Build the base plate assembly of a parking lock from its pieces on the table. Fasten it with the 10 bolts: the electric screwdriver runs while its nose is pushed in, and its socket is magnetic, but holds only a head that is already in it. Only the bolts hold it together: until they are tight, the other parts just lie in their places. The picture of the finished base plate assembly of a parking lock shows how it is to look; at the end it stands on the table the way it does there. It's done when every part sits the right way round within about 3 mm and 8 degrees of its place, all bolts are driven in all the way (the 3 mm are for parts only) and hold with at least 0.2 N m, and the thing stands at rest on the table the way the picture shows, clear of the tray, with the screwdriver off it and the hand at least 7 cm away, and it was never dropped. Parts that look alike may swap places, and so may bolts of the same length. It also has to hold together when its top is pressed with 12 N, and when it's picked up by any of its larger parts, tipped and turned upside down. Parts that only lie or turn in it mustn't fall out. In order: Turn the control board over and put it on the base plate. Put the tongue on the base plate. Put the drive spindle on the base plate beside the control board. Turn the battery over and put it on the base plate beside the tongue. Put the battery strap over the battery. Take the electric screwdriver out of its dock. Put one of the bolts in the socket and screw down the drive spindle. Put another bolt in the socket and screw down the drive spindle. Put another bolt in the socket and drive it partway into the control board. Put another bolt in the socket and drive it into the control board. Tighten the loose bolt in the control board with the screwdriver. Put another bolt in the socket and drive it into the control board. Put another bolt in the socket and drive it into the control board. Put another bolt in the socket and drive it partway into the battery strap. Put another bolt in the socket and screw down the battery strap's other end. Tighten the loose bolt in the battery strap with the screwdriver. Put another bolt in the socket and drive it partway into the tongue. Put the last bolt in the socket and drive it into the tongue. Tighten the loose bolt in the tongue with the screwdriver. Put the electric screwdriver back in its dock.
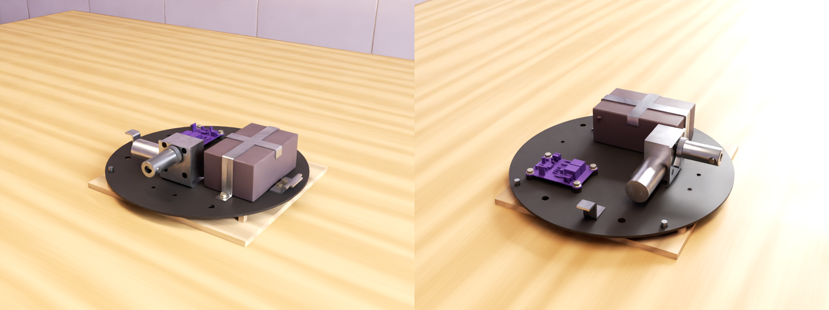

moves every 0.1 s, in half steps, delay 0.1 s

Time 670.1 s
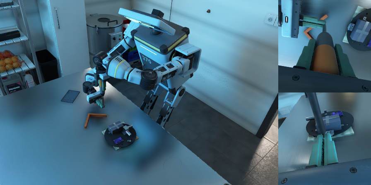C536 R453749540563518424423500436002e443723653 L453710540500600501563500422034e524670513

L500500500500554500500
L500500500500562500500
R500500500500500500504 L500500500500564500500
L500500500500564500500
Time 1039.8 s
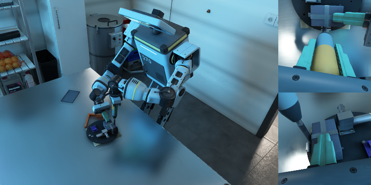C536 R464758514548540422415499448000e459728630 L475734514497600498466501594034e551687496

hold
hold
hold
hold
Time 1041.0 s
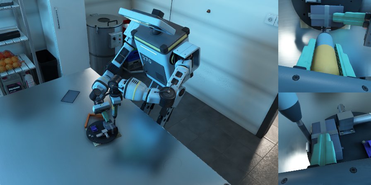C536 R464758514548540422415499448000e459728630 L475734514497600498466501594034e551687496

hold
hold
hold
hold
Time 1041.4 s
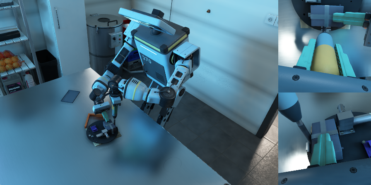C536 R464758514548540422415499448000e459728630 L475734514497600498466501594034e551687496

L499494498
L499492498
L500488500
L500486500
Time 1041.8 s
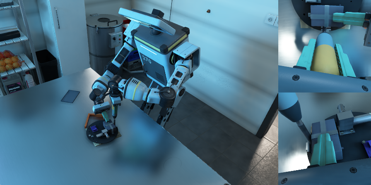C536 R464758514548540422415499448000e459728630 L475734514497600498466501594034e551687496

L500484500
L499482498
L497480500
L500498500
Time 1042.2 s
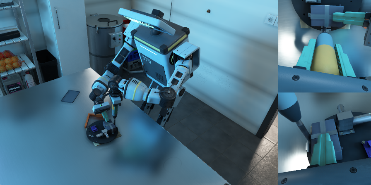C536 R464758514548540422415499448000e459728630 L475734514496600498466500594034e551687495

hold
L500498500
hold
hold
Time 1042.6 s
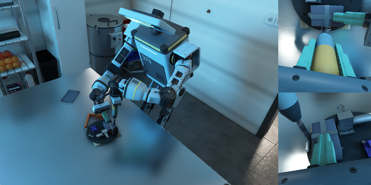C536 R464758514548540422415499448000e459728630 L475734514496600498466501594034e551687496

hold
hold
hold
hold
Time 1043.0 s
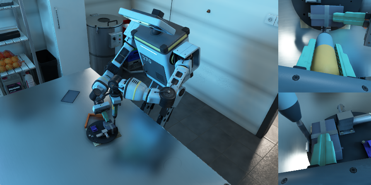C536 R464758514548540422415499448000e459728630 L475734514497600498466501594034e551687496

hold
hold
hold
hold
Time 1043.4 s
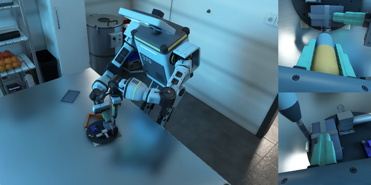C536 R464758514548540422415499448000e459728630 L475734514496600498466501594034e551687495

hold
hold
hold
hold
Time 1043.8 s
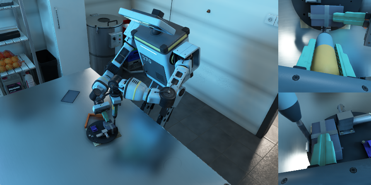C536 R464758514548540422415499448000e459728630 L475734514496600498466501594034e551687495

hold
hold
hold
hold
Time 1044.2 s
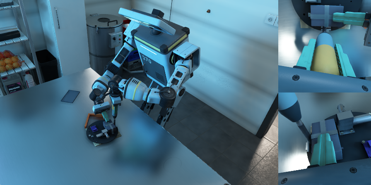C536 R464758514548540422415499448000e459728630 L475734514496600498466501594034e551687495

hold
hold
hold
hold
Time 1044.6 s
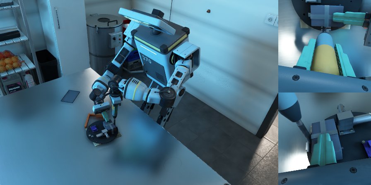C536 R464758514548540422415499448000e459728630 L475734514496600498466501594034e551687495

hold
hold
hold
hold
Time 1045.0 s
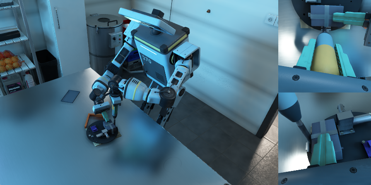C536 R464758514548540422415499448000e459728630 L475734514496600498466501594034e551687495

hold
hold
hold
hold
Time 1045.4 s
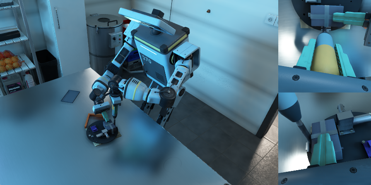C536 R464758514548540422415499448000e459728630 L475734514496600498466501594034e551687495

hold
hold
hold
hold
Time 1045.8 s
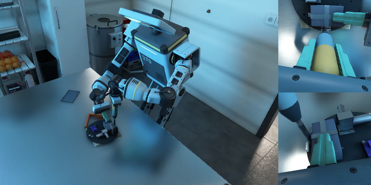C536 R464758514548540422415499448000e459728630 L475734514496600498466501594034e551687495

hold
hold
hold
hold
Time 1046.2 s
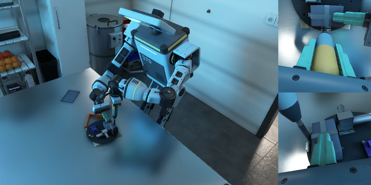C536 R464758514548540422415499448000e459728630 L475734514496600498466501594034e551687495

hold
hold
hold
hold
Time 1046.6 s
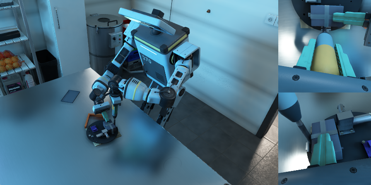C536 R464758514548540422415499448000e459728630 L475734514496600498466501594034e551687495

hold
hold
hold
hold
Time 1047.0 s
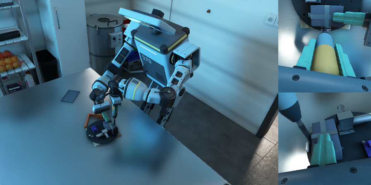C536 R464758514548540422415499448000e459728630 L475734514496600498466501594034e551687495

hold
hold
R501528504
R501532504
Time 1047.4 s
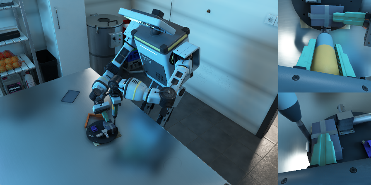C536 R464758514548540422415499448000e459728630 L475734514496600498466501594034e551687495

R499534506
hold
R499536506
hold
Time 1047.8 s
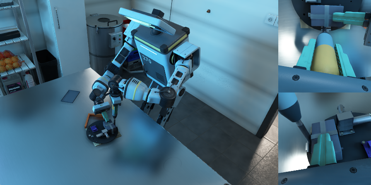C536 R464758514548539421415499448000e459728630 L475734514496600498466501594034e551687495

hold
hold
hold
hold
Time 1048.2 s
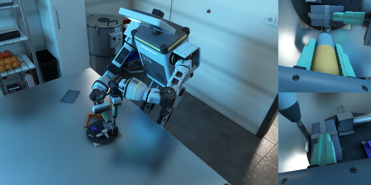C536 R464758514548539421415499448000e459728630 L475734514496600498466501594034e551687495

R499538506e519512496
hold
hold
R500538507
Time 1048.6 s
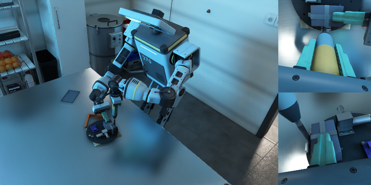C536 R464758513548538421415499448000e462729629 L475734514496600498466501594034e551688495

hold
L499496498
L499494498
L499492498
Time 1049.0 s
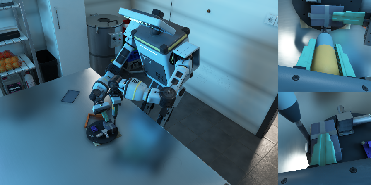C536 R464758513548538421415499448000e462729629 L475734514496600498466501594034e551688495

L499490498501500502500
L499490496502500503500
hold
hold
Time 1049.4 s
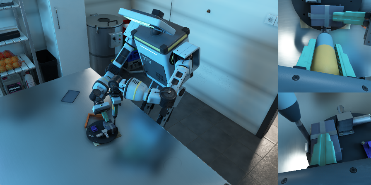C536 R464758513548538421415499448000e462729629 L475734514496600499466500594034e552688495

L497490500498500501500
L497488502
L497488502497500500500
L495488504497500500500
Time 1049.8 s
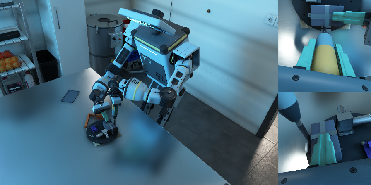C536 R464758513548538421415499448000e462729629 L475734514496600498466500594034e551688495

L496488501497500500500
hold
L499488498500500503500
L500486497501500504500
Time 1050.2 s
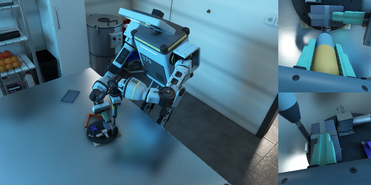C536 R464758513548538421415499448000e462729629 L475734514497600497466502594034e550687496

L499486496502500503500
L499486496502500503500
L499484496
hold
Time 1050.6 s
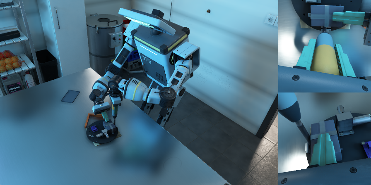C536 R464758513548538421415499448000e462729629 L475734514496600499466500594034e551688495

L499484498
L497484502497500502500
L497484502496500501500
L495484504496500501500
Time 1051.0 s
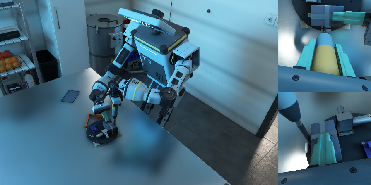C536 R463758513548538421415499448000e462729629 L475734513496600499466500594034e551688495

hold
hold
hold
L499484498500500503500
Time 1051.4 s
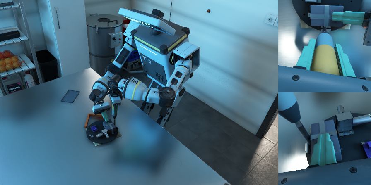C536 R463758513548538421415499448000e462729629 L475734514497600497466502594034e550687496

L500484497
L500484497500500503500
L499484498500500503500
hold
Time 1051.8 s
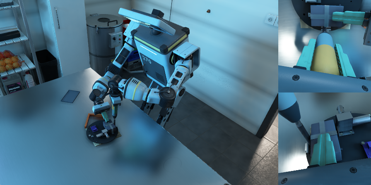C536 R463758513548538421415499448000e462729629 L475734514497600498466501594034e551688496

hold
hold
hold
hold
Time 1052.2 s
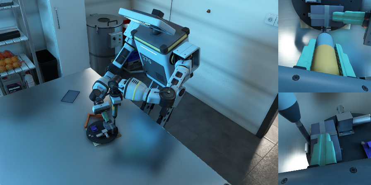C536 R463758513548538421415499448000e462729629 L475734514497600498466501594034e551688496

hold
hold
hold
hold
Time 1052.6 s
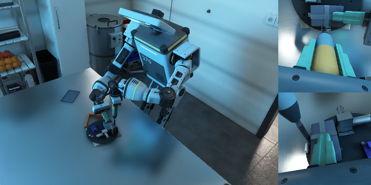C536 R463758513548538421415499448000e462729629 L475734514497600498466501594034e551688496

hold
hold
hold
hold
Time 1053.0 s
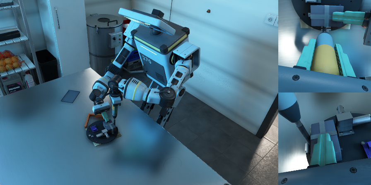C536 R463758513548538421415499448000e462729629 L475734514497600498466501594034e551688496

hold
hold
hold
hold
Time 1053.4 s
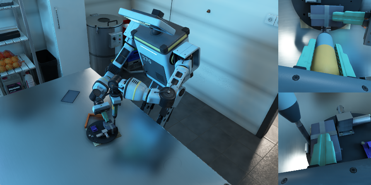C536 R463758513548538421415499448000e462729629 L475734514497600498466501594034e551688496

hold
hold
hold
hold
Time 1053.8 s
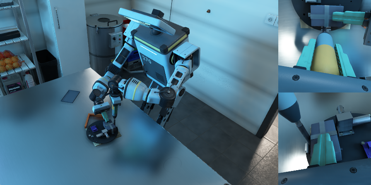C536 R463758513548538421415499448000e462729629 L475734514497600498466501594034e551688496

hold
hold
hold
hold
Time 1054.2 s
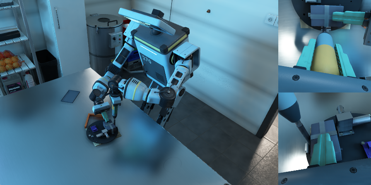C536 R463758513548538421415499448000e462729629 L475734514497600498466501594034e551688496

hold
hold
hold
hold
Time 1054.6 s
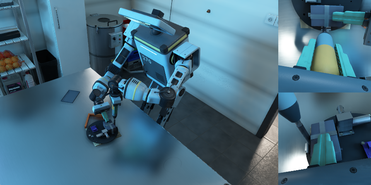C536 R463758513548538421415499448000e462729629 L475734514497600498466501594034e551688496

hold
hold
hold
hold
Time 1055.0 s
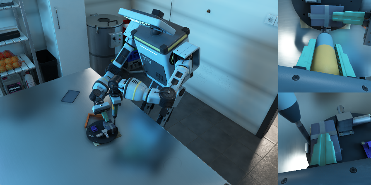C536 R463758513548538421415499448000e462729629 L475734514497600498466501594034e551688496

hold
hold
hold
hold
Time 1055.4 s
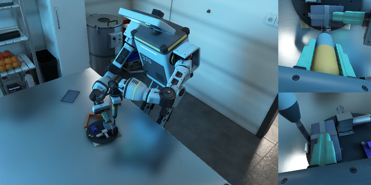C536 R463758513548538421415499448000e462729629 L475734514497600498466501594034e551688496

hold
hold
hold
hold
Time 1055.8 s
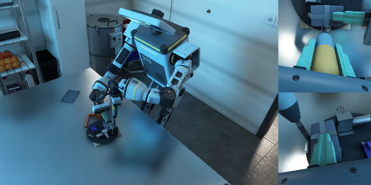C536 R463758513548538421415499448000e462729629 L475734514497600498466501594034e551688496

hold
hold
hold
hold
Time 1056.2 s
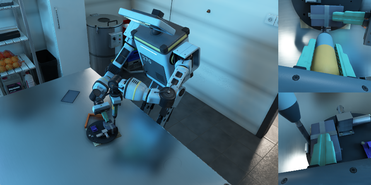C536 R463758513548538421415499448000e462729629 L475734514497600498466501594034e551688496

hold
hold
hold
hold
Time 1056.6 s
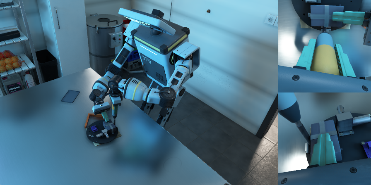C536 R463758513548538421415499448000e462729629 L475734514497600498466501594034e551688496

hold
hold
hold
hold
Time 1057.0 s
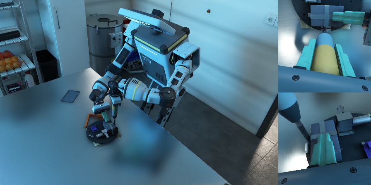C536 R463758513548538421415499448000e462729629 L475734514497600498466501594034e551688496

hold
hold
hold
hold
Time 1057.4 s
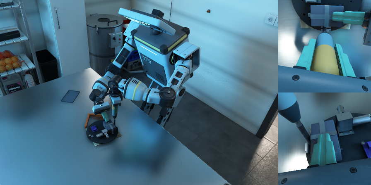C536 R463758513548538421415499448000e462729629 L475734514497600498466501594034e551688496

hold
hold
hold
hold
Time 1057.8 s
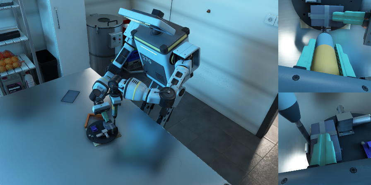C536 R463758513548538421415499448000e462729629 L475734514497600498466501594034e551688496

hold
hold
hold
hold
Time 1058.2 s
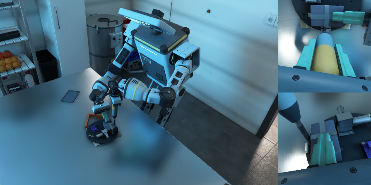C536 R463758513548538421415499448000e462729629 L475734514497600498466501594034e551688496

hold
hold
hold
hold
